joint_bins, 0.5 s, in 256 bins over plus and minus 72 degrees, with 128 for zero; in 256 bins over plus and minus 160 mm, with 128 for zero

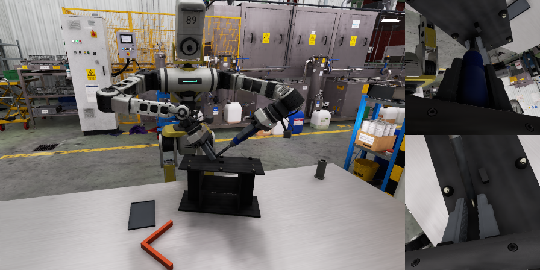R joints 80 30 -95 106 67 -48 -160, 454 29 205, 27 52 -81, 88 -47 0, 15. L joints 83 31 -79 57 127 -95 57, 508 126 300, -35 -63 -69, 56 -73 38, 29. Torso joints 469. Base. Camera 1197 -186 570, -92 21 -34, 22 97 1

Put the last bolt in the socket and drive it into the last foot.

128 128 128 129 127 128 129 33 129 128 129 126 128 126 127 1 128 128 128 128
